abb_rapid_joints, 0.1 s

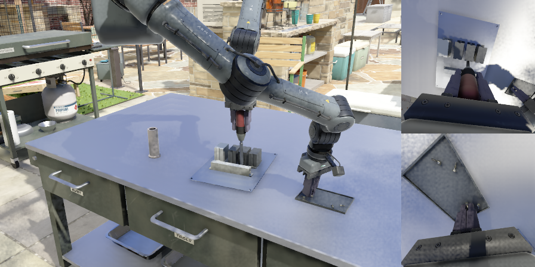R joints 48 17 -62 44 -70 -26 -22, 510 -167 19, -10 14 -98, -84 -55 0, 5. L joints 90 3 -124 110 -62 -12 80, 319 27 160, 3 7 -100, 91 -42 0, 34. Torso joints 534. Base. Camera 212 -1180 601, -2 93 -36, 100 1 -3
T_ROB_R: MoveAbsJ [47.5,17.3,-61.9,44.1,-69.8,-25.6,-22.2], vmax, fine, tool0;
T_ROB_R: g_MoveTo 4.6;
T_ROB_L: MoveAbsJ [90.0,2.6,-124.0,109.6,-61.9,-11.7,80.0], vmax, fine, tool0;
T_ROB_L: g_MoveTo 34.0;
Set_torso [534.2];
Set_base [0.0,0.0,0.0];

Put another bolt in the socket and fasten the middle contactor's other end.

T_ROB_R: MoveAbsJ [47.0,18.0,-62.2,46.3,-69.4,-27.1,-20.9], vmax, fine, tool0;
T_ROB_R: g_MoveTo 7.3;
T_ROB_L: MoveAbsJ [89.7,2.6,-124.1,109.3,-61.7,-11.5,79.7], vmax, fine, tool0;
T_ROB_L: g_MoveTo 10.1;
Set_base [0.0,0.1,0.0];
